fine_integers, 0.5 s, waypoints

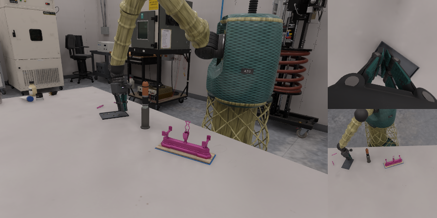R 311 -650 41, 9 16 -98, 85 -53 -1, 6. Camera 1378 -160 429, -92 -22 -32, -24 97 3
31135,-65009,4065,-26527,-14705,-2344,624

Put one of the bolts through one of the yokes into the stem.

46444,-55334,8426,-21812,-13735,-7724,0
